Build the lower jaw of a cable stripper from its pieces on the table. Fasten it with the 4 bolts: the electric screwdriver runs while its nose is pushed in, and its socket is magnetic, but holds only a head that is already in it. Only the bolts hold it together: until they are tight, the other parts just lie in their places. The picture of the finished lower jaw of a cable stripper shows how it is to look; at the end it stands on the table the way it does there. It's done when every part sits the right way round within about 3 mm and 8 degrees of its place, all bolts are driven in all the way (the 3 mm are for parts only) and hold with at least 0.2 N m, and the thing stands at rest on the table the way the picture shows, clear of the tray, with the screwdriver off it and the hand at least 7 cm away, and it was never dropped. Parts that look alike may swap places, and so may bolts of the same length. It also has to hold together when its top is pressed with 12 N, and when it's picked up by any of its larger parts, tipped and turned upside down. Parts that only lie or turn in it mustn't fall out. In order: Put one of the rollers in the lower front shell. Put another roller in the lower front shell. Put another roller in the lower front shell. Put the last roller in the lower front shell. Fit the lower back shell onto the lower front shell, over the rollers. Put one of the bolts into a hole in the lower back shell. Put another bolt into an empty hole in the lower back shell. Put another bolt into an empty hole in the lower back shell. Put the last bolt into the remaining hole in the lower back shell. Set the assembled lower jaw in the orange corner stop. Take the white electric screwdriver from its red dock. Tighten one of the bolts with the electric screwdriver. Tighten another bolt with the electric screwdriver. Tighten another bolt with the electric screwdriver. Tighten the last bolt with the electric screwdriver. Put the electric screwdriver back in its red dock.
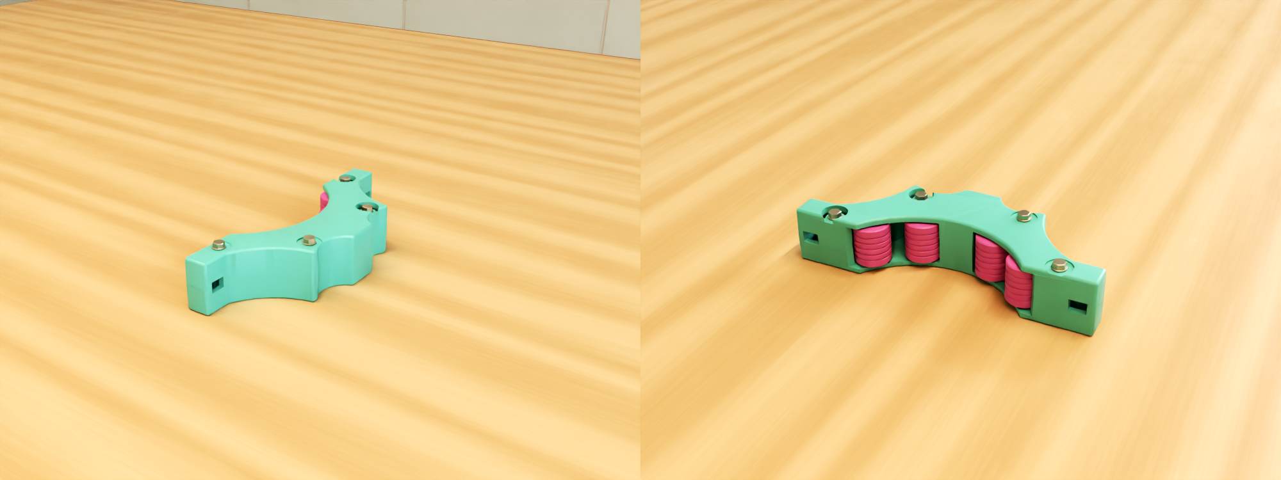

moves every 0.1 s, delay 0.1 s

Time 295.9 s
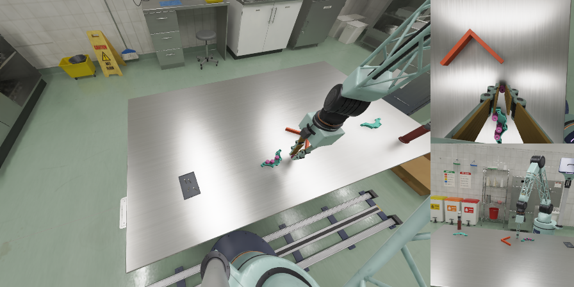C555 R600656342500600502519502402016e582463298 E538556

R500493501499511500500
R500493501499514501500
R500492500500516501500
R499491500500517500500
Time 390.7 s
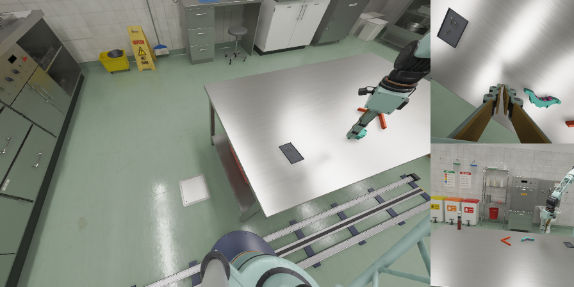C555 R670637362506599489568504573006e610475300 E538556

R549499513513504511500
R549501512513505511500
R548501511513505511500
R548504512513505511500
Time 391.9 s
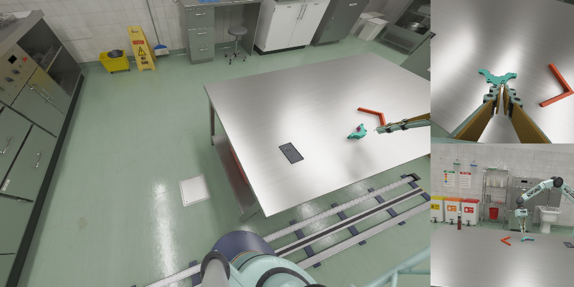C555 R720645374468589533578505562006e662510289 E538556

R498505500502501500500
hold
hold
hold
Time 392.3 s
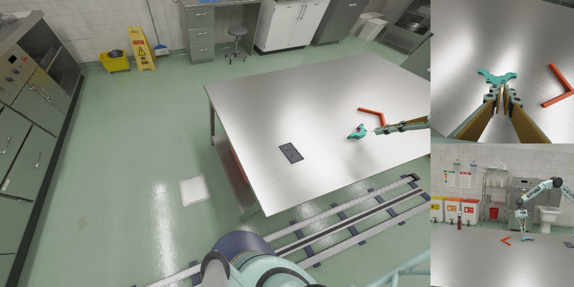C555 R720648374467587536579504561006e663511288 E538556

hold
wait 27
R499500501
R498501503
R497502505
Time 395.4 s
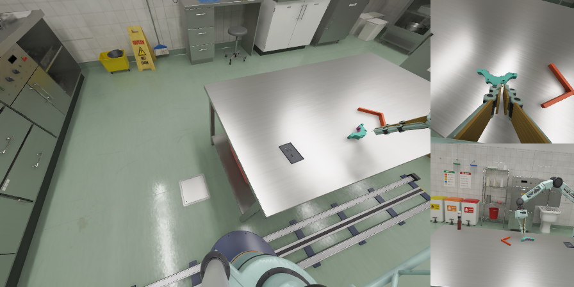C555 R719648374467587536579504561006e663511288 E538556

R496502505
R496501504
R497501504
R497502504
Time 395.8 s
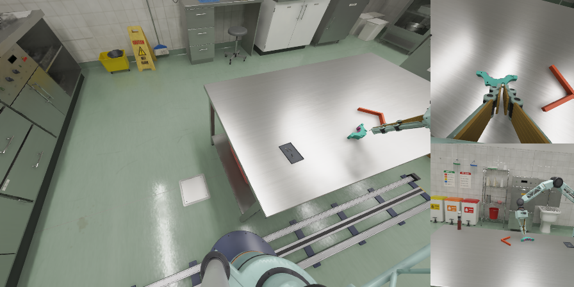C555 R718649376468588536579504561006e662511289 E538556

R497502504
R498503503
R498504503
R499504502
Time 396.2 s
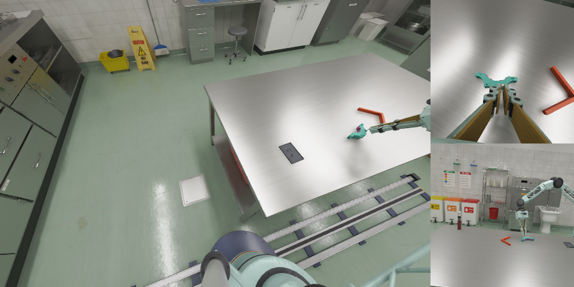C555 R717650378467588536579504561006e662512291 E538556

R499502501
R500501500
R500502500
hold
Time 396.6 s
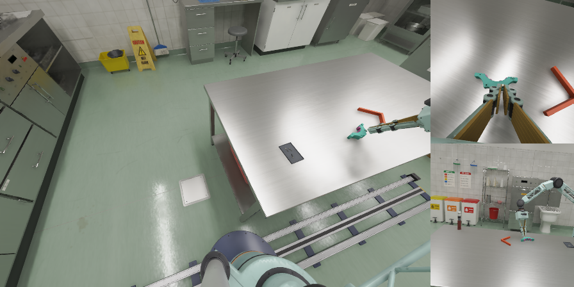C555 R716651378467587536579504561006e662512291 E538556

hold
R500501500
hold
hold
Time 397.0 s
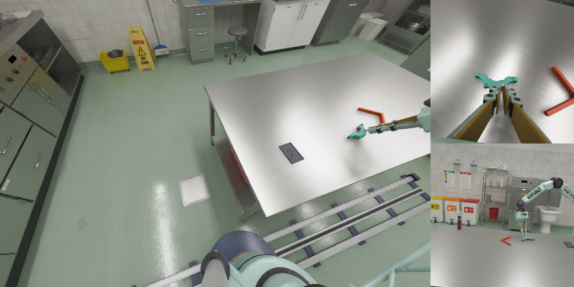C555 R717651378467587536579504561006e662513291 E538556

hold
R500501500
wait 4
R500501500
hold
hold
hold
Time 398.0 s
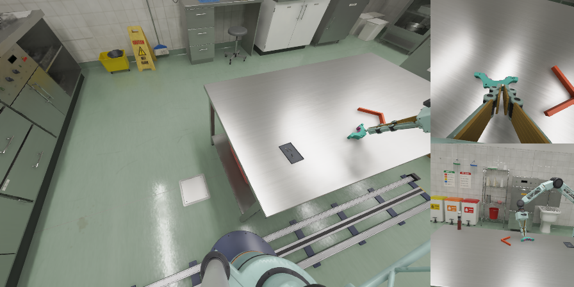C555 R717652378467587536579504561006e662513291 E538556

R500502500
hold
R500500500
hold
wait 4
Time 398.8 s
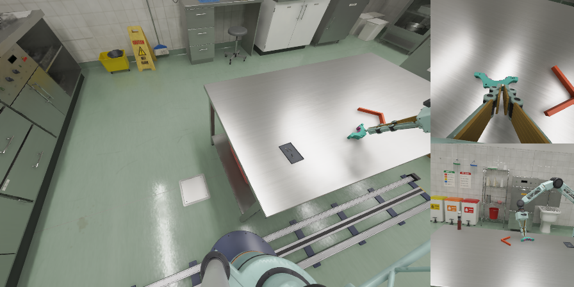C555 R717652378467587536579504561006e662513291 E538556

hold
hold
R500499500
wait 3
R500502500
R500503500
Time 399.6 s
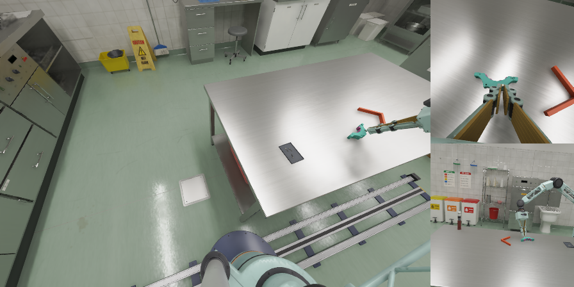C555 R716652378467587536579504561006e662513291 E538556

hold
hold
hold
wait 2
R499501500
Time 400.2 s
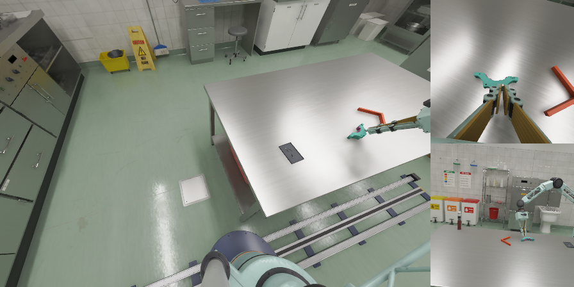C555 R717652378467587536579504561006e662513291 E538556

R499499500
hold
hold
R500501499
